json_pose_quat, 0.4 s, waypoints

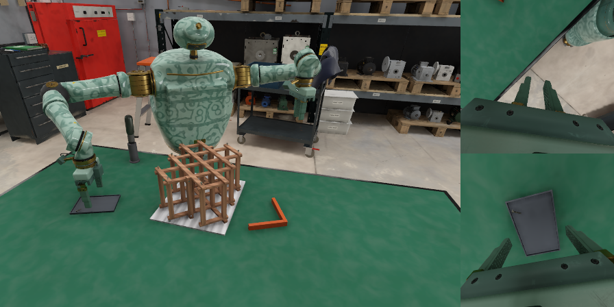R 418 -466 49, 0 0 -100, -96 27 0, 110. L 465 335 267, 0 0 -100, -100 5 0, 26. Base. Camera 1312 -308 628, -82 33 -47, 37 93 2
{"right": {"position": [0.418, -0.466, 0.049], "rotation": [0.001, 0.606, -0.795, -0.001], "gripper": 0.110}, "left": {"position": [0.465, 0.335, 0.267], "rotation": [0.002, -0.691, 0.723, 0.000], "gripper": 0.026}, "base": [0.000, 0.000, 0.000]}

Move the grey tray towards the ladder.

{"right": {"position": [0.418, -0.466, 0.014], "rotation": [0.001, 0.606, -0.796, -0.001]}}
